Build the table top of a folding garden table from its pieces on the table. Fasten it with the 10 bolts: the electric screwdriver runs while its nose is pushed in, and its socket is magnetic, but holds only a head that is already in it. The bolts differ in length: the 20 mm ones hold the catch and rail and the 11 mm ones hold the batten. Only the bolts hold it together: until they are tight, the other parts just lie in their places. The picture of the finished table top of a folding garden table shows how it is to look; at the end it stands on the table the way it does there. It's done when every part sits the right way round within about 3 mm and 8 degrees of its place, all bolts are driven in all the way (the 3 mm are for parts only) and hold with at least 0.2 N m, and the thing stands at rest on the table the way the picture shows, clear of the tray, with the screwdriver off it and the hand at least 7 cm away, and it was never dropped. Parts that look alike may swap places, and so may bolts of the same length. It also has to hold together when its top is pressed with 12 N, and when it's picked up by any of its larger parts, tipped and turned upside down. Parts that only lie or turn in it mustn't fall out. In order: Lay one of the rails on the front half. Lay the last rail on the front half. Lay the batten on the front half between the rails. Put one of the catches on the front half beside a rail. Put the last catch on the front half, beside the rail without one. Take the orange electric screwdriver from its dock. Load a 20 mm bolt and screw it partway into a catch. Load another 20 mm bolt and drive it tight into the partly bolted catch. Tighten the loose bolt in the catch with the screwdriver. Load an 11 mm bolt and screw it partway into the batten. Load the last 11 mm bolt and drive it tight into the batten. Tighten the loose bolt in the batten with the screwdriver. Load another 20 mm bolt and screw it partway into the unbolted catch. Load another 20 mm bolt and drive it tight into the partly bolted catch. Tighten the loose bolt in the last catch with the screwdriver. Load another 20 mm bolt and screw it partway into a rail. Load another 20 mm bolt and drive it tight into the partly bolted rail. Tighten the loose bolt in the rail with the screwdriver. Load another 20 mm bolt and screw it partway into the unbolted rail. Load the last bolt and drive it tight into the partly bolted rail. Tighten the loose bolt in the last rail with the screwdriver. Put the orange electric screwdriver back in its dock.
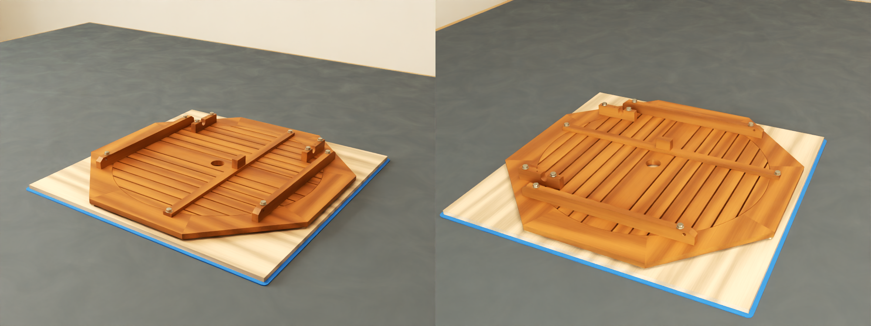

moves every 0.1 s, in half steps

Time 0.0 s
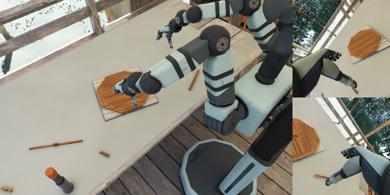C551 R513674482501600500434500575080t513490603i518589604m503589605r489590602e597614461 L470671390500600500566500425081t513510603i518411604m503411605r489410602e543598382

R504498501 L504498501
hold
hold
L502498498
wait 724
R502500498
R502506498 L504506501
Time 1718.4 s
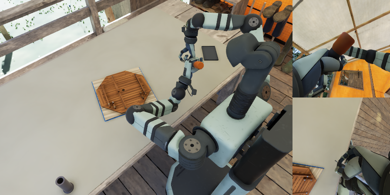C551 R536698471432569475573564477000t515533590i516544592m506537559r492535552e606637459 L557674447588475540542580457000t530447586i517469558m504470557r492472551e477697383

hold
Lm501491491
Rt499501499
hold
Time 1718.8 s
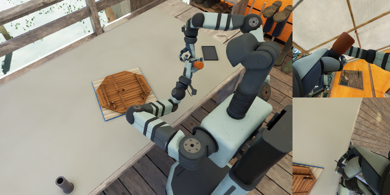C551 R536698471432569475573564477000t515533590i516544592m506537559r492535552e606637458 L557674447588475540542580457000t530447586i517469558m505470557r492472551e477697383

hold
hold
hold
hold
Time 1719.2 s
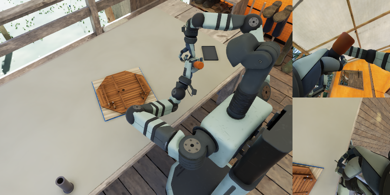C551 R536698471432569475573564477000t514533590i516544592m506537559r492535552e606637458 L557674447588475540542580457000t530447586i517469558m505470557r492472551e477697383

hold
Lr499490494
hold
hold
Lm499490491
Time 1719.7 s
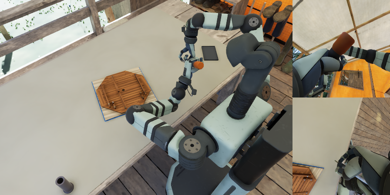C551 R536698471432569475573564477000t514533590i516544592m506537559r492535552e606637458 L557674447588475540542580457000t530447586i517469558m505470557r492471551e477697383

hold
hold
Rt501502500
hold
hold
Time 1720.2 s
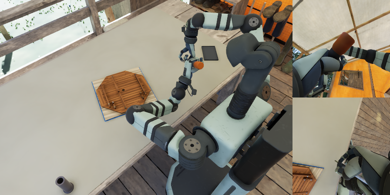C551 R536698471432569475573564477000t514533591i516544592m506537559r492535552e606637458 L557674447588475540542580457000t530447586i517469558m504470557r492471552e477697383

hold
Rt500501499 Lm501490492
Lr500491493
hold
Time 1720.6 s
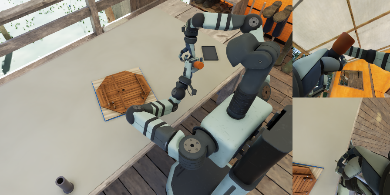C551 R536698471432569475573564477000t514533591i516544592m506537559r492535552e606637458 L557674447588475540542580457000t530447586i517469558m505470557r492471552e477697383

hold
hold
Lm500491491
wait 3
Li500492490
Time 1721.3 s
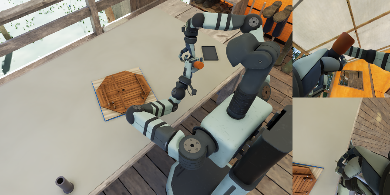C551 R536698471432569475573564477000t514533590i516544592m506537559r492535552e606637458 L557674447588475540542580457000t530447586i517469558m505470557r492472551e477697383

hold
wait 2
Li501492490
Lr499491494
hold
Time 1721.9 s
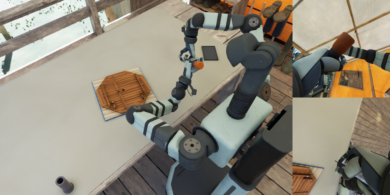C551 R536698471432569475573564477000t514533590i516544592m506537559r492535552e606637458 L557674447588475540542580457000t530447586i516469558m505470557r492471551e477697383

Lm499491491
hold
Li502492490
hold
Lr499491493
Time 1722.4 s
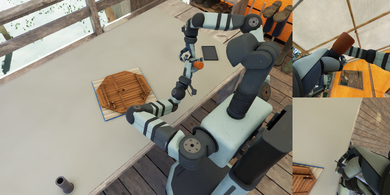C551 R536698471432569475573564477000t514533590i516544592m506537559r492535552e606637458 L557674447588475540542580457000t530447586i517469558m504470557r492471552e477697383

hold
Lm501491491
hold
hold
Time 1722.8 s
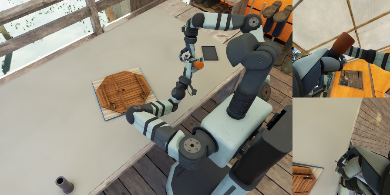C551 R536698471432569475573564477000t514533590i516544592m506537559r492535552e606637458 L557674447588475540542580457000t530447586i517469558m505470557r492472551e477697383

hold
hold
hold
hold
hold
Li501492490
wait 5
Lm499490492
hold
Lr500491494
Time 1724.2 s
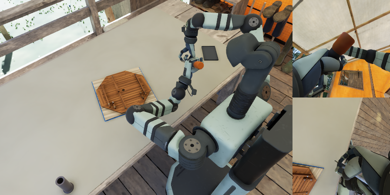C551 R536698471432569475573564477000t514533590i516544592m506537559r492535552e606637458 L557674447588475540542580457000t530447586i517469558m504470557r492472551e477697383

hold
hold
hold
Lm501491491
hold
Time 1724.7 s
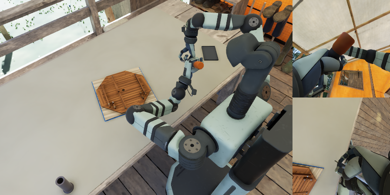C551 R536698471432569475573564477000t514533590i516544592m506537559r492535552e606637458 L557674447588475540542580457000t530447586i517469558m504470557r492471552e477697383

hold
hold
Lr499491493
hold
hold
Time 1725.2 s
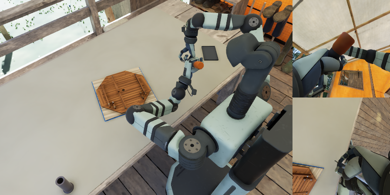C551 R536698471432569475573564477000t514533590i516544592m506537559r492535552e606637458 L557674447588475540542580457000t530447586i517469558m505470557r492472551e477697383

R500500498
R500502500
R500502502
R500500502
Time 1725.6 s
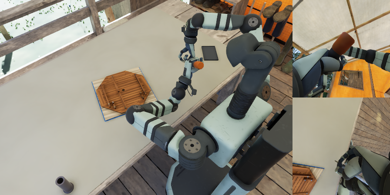C551 R536699472432569475573564477000t514533590i516544592m506537559r492535552e605637459 L557674447588475540542580457000t530447586i517469558m505470557r492472551e477697383

R500500500
hold
hold
Lm499490491
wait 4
Li500492489
hold
Lm501490491
hold
Li501492490
hold
hold
hold
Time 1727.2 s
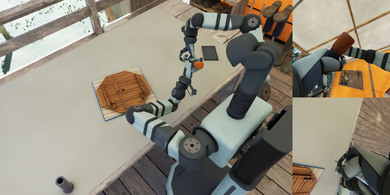C551 R536699472432569475573564477000t514533590i516544592m506537559r492535552e605637459 L557674447588475540542580457000t530447586i516469558m505470557r492472551e477697383

Li502492490
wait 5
Rt501501500
hold
Lm499490492
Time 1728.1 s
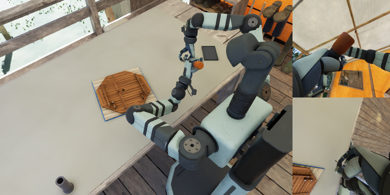C551 R536699472432569475573564477000t515533591i516544592m506537559r492535552e605637459 L557674447588475540542580457000t530447586i517469558m505470557r492472551e477697383

hold
hold
Rt500502499
Li501492490
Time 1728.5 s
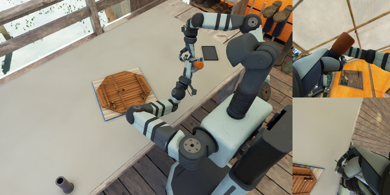C551 R536699472432569475573564477000t515533591i516544592m506537559r492535552e605637459 L557674447588475540542580457000t530447586i517469558m504470557r492472551e477697383

hold
hold
Lm501491491
hold
hold
hold
hold
Lr500490494
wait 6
Lm499490492
Lr499491494
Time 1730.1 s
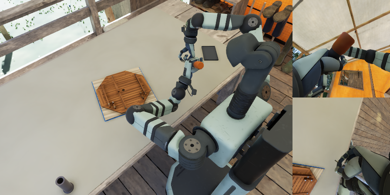C551 R536699472432569475573564477000t515533591i516544592m506537559r492535552e605637459 L557674447588475540542580457000t530447586i517469558m505470557r493471551e477697383

hold
hold
Rt499502499 Lm500491491r499491493
hold
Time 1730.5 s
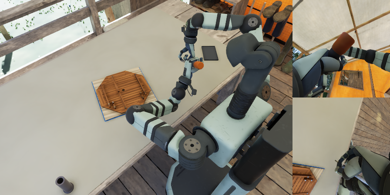C551 R536699472432569475573564477000t514533591i516544592m506537559r492535552e605637459 L557674447588475540542580457000t530447586i517469558m504470557r492471551e477697383

hold
hold
hold
Lm501491491
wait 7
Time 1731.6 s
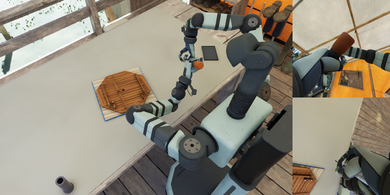C551 R536699472432569475573564477000t514533591i516544592m506537559r492535552e605637459 L557674447588475540542580457000t530447586i517469558m505470557r492472551e477697383

Rt501501500
hold
Lm500490491
Rt500502499
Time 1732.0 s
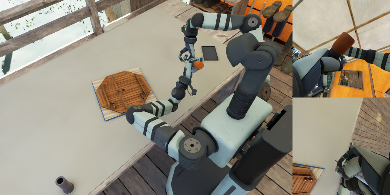C551 R536699472432569475573564477000t515533591i516544592m506537559r492535552e605637459 L557674447588475540542580457000t530447586i517469558m505470557r492472551e477697383

hold
Re495490495
Re496478485
Re497474477 Lm499490491
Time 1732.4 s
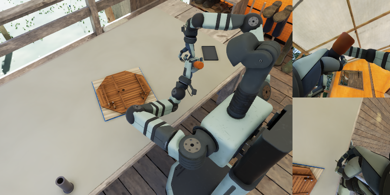C551 R536699472432569475573564477000t514533591i516544592m506537559r492535552e605635458 L557674447588475540542580457000t530447586i517469558m505470557r492472551e477697383

Re498468467
Re497458457
Re494470467
Re491480477
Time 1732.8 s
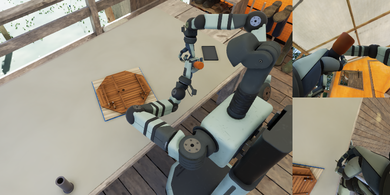C551 R536699472432569475573564477000t514533591i516544592m506537559r492535552e606630452 L557674446588475540542580457000t530447586i517469558m504470557r492472551e477697383

Re488476470
Re485468460
Re480462449 Li500492489
Re479472459 Lm501490492
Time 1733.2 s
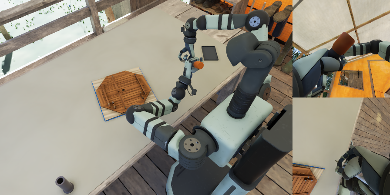C551 R535699472432569475573564477000t514533591i516544592m506537559r492535552e604626447 L557675447588475540542580457000t530447586i516469558m504470557r492472551e477697383

R503496494500500500500e481486477
Re478492485
Re476494485
R500498498500498498500 L500498498i501492489
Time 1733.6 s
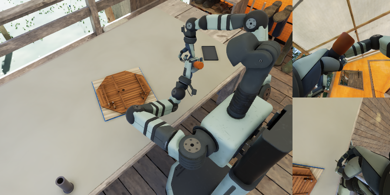C551 R536699472432569475574564477000t514533591i516544592m506537559r492535552e600623442 L557675447588475540542580457000t530447586i516469558m505470557r492472551e477697383

R501496496501496496500
R499496496501494490500
R498496498502490484500 Li502492490
R498498498503486478500
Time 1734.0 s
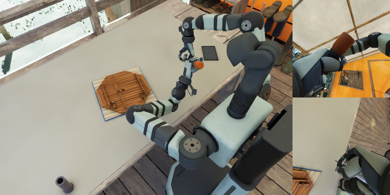C551 R536699472441575471580557483000t514533591i516544592m506537559r492535552e595623440 L557674447588475540542580457000t530447586i517469558m505470557r492472551e477697383

R499498496503484474500 Lm500491491
R499498496504482472500
R498498498504482470500
R498498498504482470500
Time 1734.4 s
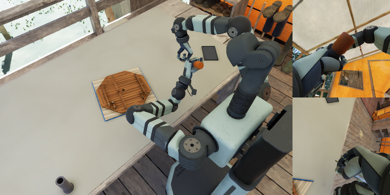C551 R536699472459585467591541493000t514533591i516544592m506537559r492535552e583625436 L557674447588475540542580457000t530447586i517469558m505470557r492472551e477697383

R499498496506482472500
R499498496506482472500
R499498496504482470500
R499498496504484472500
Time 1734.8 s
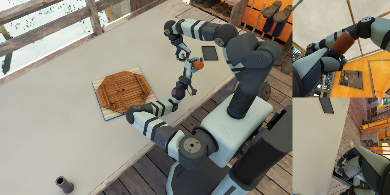C551 R536699471483593466598520507000t514533591i516544592m506537559r492535552e570629430 L557674447588475540542580457000t530447586i517469558m505470557r492472551e477697383

R499498496503486476500e459528491
R501498496502490482500
R502500498502492488500 Lm499490491
hold
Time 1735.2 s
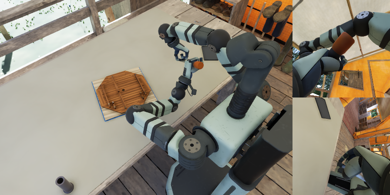C551 R536699471500594467598506516000t514533591i516544592m506537559r492535552e563634428 L557674447588475540542580457000t530447586i517469558m504470557r492472551e477697383

R502498496
Li501492490
hold
R501498496
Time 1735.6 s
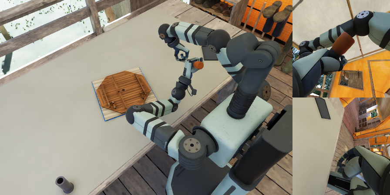C551 R536699471500594467598506516000t514533591i516544592m506537559r492535552e563634427 L557674446588475540542580457000t530447586i517469558m504470557r492472551e477697383

hold
R502498496 Lm501490491
hold
hold
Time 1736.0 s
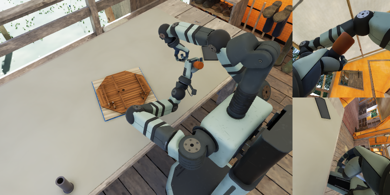C551 R536699470500594467598506516000t514533591i516544592m506537559r492535552e563633427 L557674447588475540542580457000t530447586i517469558m505470557r492472551e477697383

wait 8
Lr500490494
hold
Lm499490492
hold
hold
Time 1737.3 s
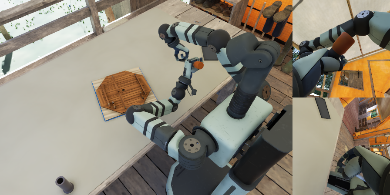C551 R536699470500594467598506516000t514533591i516544592m506537559r492535552e563633427 L557674447588475540542580457000t530447586i517469558m504470557r493471552e477697383

hold
Lm500491491
Lr499491493
hold
hold
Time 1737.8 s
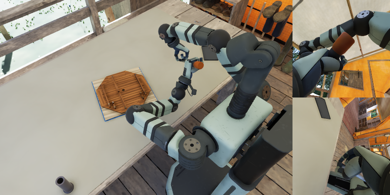C551 R536699470500594467598506516000t514533591i516544592m506537559r492535552e563633427 L557674447588475540542580457000t530447586i517469558m504470557r492471551e477697383

hold
Lm501491491
hold
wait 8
Li500492489m499490491
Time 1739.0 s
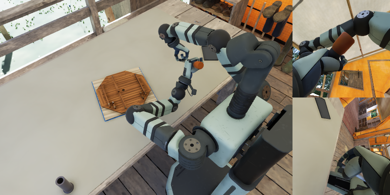C551 R536699470500594467598506516000t514533591i516544592m506537559r492535552e563633427 L557674447588475540542580457000t530447586i517469558m505470557r492472551e477697383

hold
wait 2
Li501492489
hold
hold
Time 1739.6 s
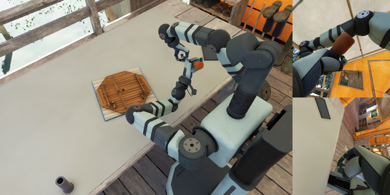C551 R536699470500594467598506516000t514533591i516544592m506537559r492535552e563633427 L557674447588475540542580457000t530447586i516469558m504470557r492472551e477697383

hold
Li502492490m501490492
hold
hold
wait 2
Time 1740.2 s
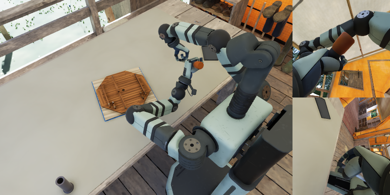C551 R536699470500594467598506516000t514533591i516544592m506537559r492535552e563633427 L557674447588475540542580457000t530447586i517469558m505470557r492472551e477697383

Lr499491494
Lm500491491
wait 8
Lm499491491r499491493
hold
Li501492490
hold
hold
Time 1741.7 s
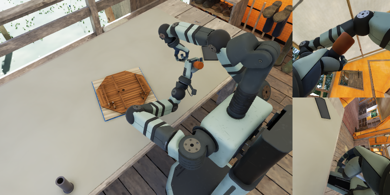C551 R536699470500594467598506516000t514533591i516544592m506537559r492535552e563633427 L557674447588475540542580457000t530447586i517469558m504470557r492472551e477697383

hold
hold
Lm501490491
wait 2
R500500500
R500502502
R499502504
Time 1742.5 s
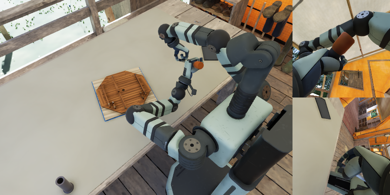C551 R536699471500594467598506516000t514533591i516544592m506537559r492535552e563634428 L557674447588475540542580457000t530447586i517469558m505470557r492472551e477697383

R500502502 Lm500490492
hold
hold
R502498498 Lr500490494
hold
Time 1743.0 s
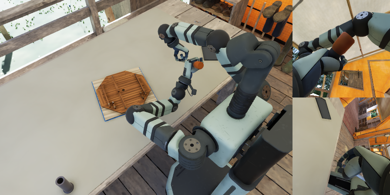C551 R536699471500594467598506516000t514533591i516544592m506537559r492535552e563634428 L557674447588475540542580457000t530447586i517469558m505470557r492472551e477697383

hold
hold
hold
hold
Lr499491493
hold
Lm499491491
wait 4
Lm500491491
hold
Lm501491491
Li501492489
hold
hold
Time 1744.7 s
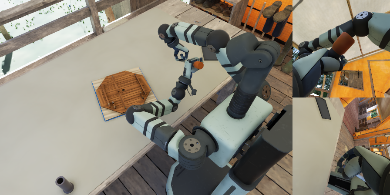C551 R536699471500594467598506516000t514533591i516544592m506537559r492535552e563634428 L557674447588475540542580457000t530447586i517469558m504470557r492472551e477697383

hold
hold
hold
hold
hold
hold
hold
hold
Li501492490
hold
hold
Lm499490492
hold
hold
hold
hold
hold
Lm501491491
hold
hold
hold
hold
hold
Lr499490494
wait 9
Lm499490492
Re500506512
Re505506521
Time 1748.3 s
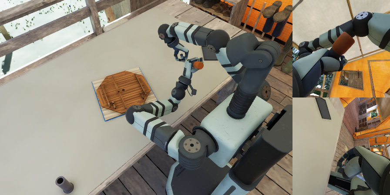C551 R536699471500594467598506516000t514533591i516544592m506537559r492535552e563634429 L557674446588475540542580457000t530447586i517469558m504470557r492471552e477697383

Re509506527
Re508508531
Re510510534 Lr500491493
Re510512536 Lm501491491
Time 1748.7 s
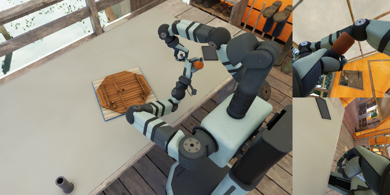C551 R536699471500594467598506516000t514533591i516544592m506537559r492535552e566635434 L557674447588475540542580457000t530447586i517469558m504470557r492471552e477697383

R502498498500500498500
R501498496501496496500
R501498496501492492500
R501496496504486488500
